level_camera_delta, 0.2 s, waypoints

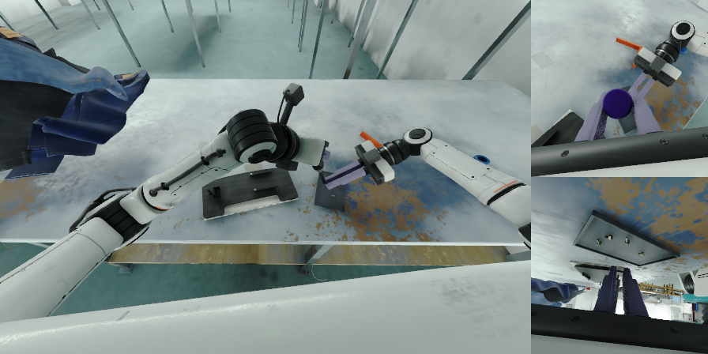R 209 482 327, -82 55 -16, 19 0 -98, 12. L 135 339 322, 60 64 48, 77 -30 -56, 37. Base. Head -6 54. Camera 528, 0 81 59, 100 0 0

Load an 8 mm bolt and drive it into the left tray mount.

R514495503500500499510 L500499500500500500464 B500500501
